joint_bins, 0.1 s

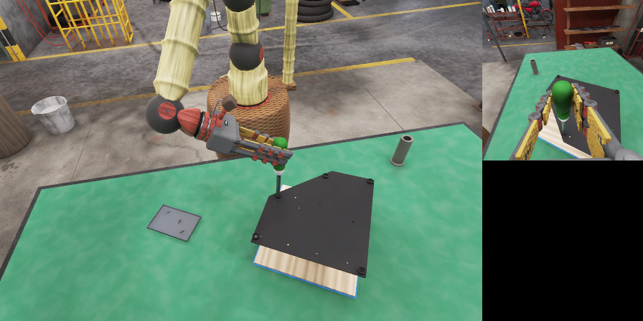R joints 29 12 32 85 56 87 46, 576 -35 302, 13 87 -47, 99 -14 1, 35. Torso joints 141. Base. Camera 1067 -198 776, -71 10 -70, 20 98 -6

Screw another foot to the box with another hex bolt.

128 128 128 128 128 128 128 50 128 128 128 128
